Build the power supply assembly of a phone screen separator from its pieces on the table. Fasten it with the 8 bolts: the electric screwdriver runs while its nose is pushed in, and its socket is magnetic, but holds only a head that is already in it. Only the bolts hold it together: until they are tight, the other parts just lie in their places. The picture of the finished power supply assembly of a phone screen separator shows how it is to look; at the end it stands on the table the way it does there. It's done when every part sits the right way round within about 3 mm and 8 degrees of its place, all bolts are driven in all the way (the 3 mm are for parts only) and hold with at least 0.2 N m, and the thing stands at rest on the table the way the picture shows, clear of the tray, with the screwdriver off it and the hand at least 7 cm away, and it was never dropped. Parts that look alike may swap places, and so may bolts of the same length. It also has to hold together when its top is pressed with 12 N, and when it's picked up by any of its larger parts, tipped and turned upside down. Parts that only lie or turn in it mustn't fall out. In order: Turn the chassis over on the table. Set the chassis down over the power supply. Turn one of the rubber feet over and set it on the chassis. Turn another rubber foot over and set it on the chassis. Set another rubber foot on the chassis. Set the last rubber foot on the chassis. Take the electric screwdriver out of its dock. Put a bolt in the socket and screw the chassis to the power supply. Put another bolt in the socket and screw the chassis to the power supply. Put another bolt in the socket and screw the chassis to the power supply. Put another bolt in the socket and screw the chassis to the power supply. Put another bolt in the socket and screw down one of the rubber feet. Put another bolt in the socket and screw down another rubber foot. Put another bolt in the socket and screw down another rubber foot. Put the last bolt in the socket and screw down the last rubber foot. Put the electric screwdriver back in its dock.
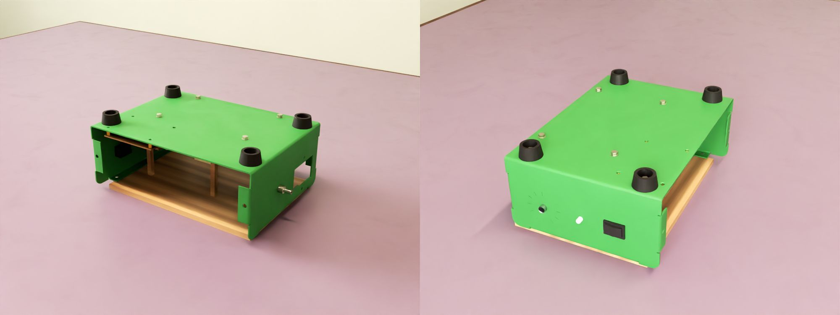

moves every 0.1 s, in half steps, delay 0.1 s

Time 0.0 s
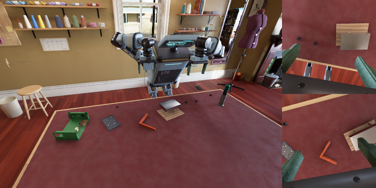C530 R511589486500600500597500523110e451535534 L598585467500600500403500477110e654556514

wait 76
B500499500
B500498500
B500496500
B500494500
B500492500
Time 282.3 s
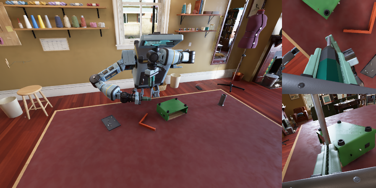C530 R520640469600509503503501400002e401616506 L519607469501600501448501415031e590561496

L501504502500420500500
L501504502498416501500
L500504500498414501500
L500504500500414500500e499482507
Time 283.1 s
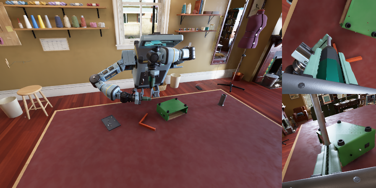C530 R520640469599510503503501400002e400616506 L519608469500600501565501424031e590555499

L498502501498458501500
L498500501500480500500
hold
hold
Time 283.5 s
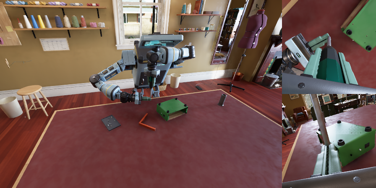C530 R520640469599509503503501400002e400616506 L519608469501600500578500438031e590554499

L500500500499500503500
hold
hold
hold
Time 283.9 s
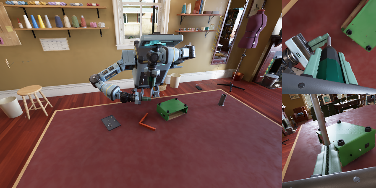C530 R520640469600509503503501400002e400616506 L519608469500600500578500438031e590554499

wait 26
R500500500499500498515
R500500500499500498507
hold
hold
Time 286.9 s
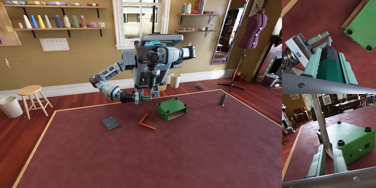C530 R520640469600509503503500400010e400617506 L519608469500600500578500437031e590554499

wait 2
R496500500 L500494500
R483500498501500502500 L502488499
R468500495506500506500 L506484499499504498500
R449504490509502513500 L518484499499514498500
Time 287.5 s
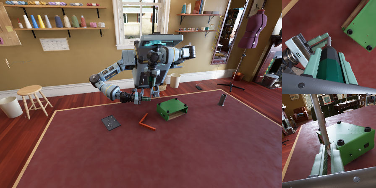C530 R518639469600509503503501400008e400616507 L519607469499600500578501438031e590554499

R430512481516504525500 L533488498500528500500
R418520472526506538500 L552494494501544502500
R414528468533508548500 L567502493502556499500
R405532464534514554500 L579506493502566499500e569514505
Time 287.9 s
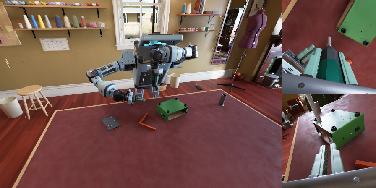C530 R504642465596527503499514401008e394604511 L526605469500600500563500423031e597554499

R397532458535520559500 L583508493500572500500
R397530458536524560500 L586510491500574500500
R394530456532528562500 L587510488500574500500
R394532456527532561500 L588512490502574499500
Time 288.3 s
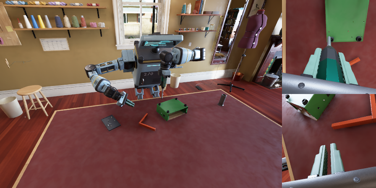C530 R479650456573568503471535411008e391595513 L546608467500600500508500400031e617560502

R392530457524534560500 L588510490502574499500
R393528459521536559500 L586510489500574500500e564520524
R395526459517538559500 L582512491500572500500
R401528461511538558500 L574514493500564500500
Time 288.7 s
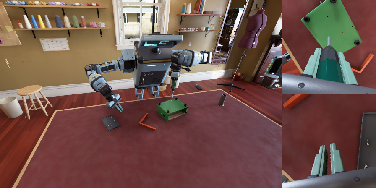C530 R458655447542591502439530427008e393595510 L563610465500600501460501408031e628565505

R412528464507534551500e516504471 L561518494500552500500
R434528475503526539500 L541518496500534500500
R454526482502518529500 L526516497499522498500
R475522491502510515500 L511510499
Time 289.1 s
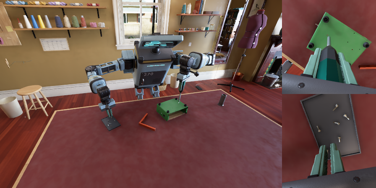C530 R438661440507600501415506448008e396596505 L577614463500600501428500430031e637570509

R491516496 L503508501
R500508500499500503500 L500504500500500500500
L500500500
hold
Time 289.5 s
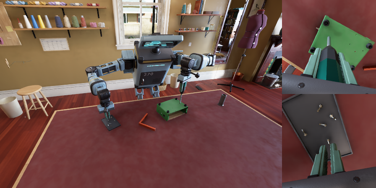C530 R435664438499600502412500452008e397597503 L578617463501600500425501434031e638571510

R500500500
hold
hold
hold
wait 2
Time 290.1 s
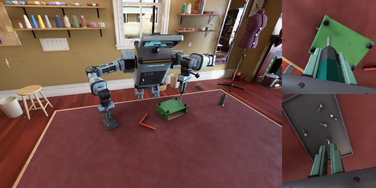C530 R435664438499600502413500451008e397597503 L578616463501600500425501434031e638571510

hold
hold
hold
hold
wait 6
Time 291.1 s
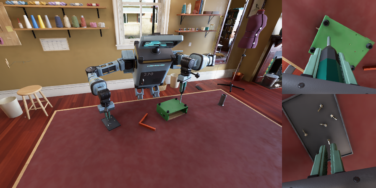C530 R435664438499600502413500451008e397597503 L578616463501600500425501434031e638571510

hold
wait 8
R500504500 L497498504
R499510498 L494500506
R499514498 L492502507
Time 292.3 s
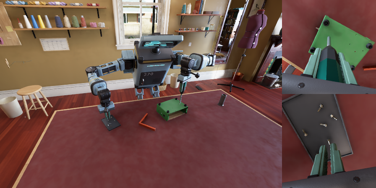C530 R435665438499600501413500451008e397597503 L578616463501600500425501434031e638571510

R500514500 L492504507
R498512501
R498510501 L498502501
R500508500 L500504500
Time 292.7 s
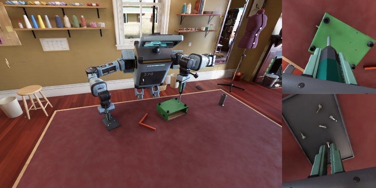C530 R434668438499600501413500451008e397598503 L577617465501600500425501434031e638572510

R500506500
L501500502
R500502500 L501500502
R500500500500500500497
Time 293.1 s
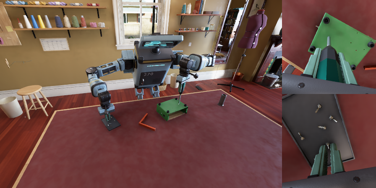C530 R434669438499600502413500451008e397598503 L577618465501600500425501434031e638572510

hold
hold
hold
hold
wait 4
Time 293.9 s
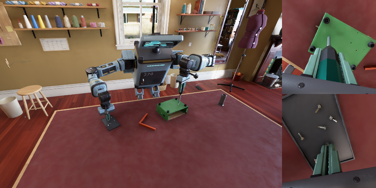C530 R434669438499600502413500451002e397598503 L577618465500600500425500434031e638572510

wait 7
L500500500
L500502500
L500502500
L500502500
L500502500
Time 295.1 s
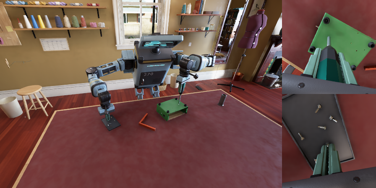C530 R434669438499600502413500451002e397598503 L577619465500600500425501434031e638572510

L500502500
L500502500
L500504500
L500498500
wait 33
L500502500
L500508500
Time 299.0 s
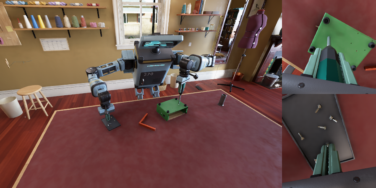C530 R435669438499600502413500451002e397598503 L577619465500600500425501434031e638573509

L500514500
hold
hold
L500508500
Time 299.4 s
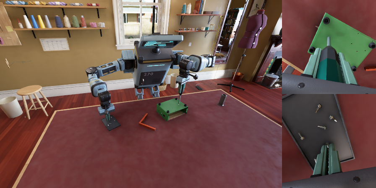C530 R434669438499600502413500451002e397598503 L577620465501600500425501434031e638573509

hold
hold
Le501522497
hold
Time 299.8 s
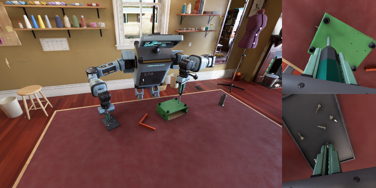C530 R434669438499600501413500451002e397599503 L577620465501600500425501434031e638575509

R500492500 L500508500
R500484496
R505474502501498497500 L500508500
R517460506501494493500
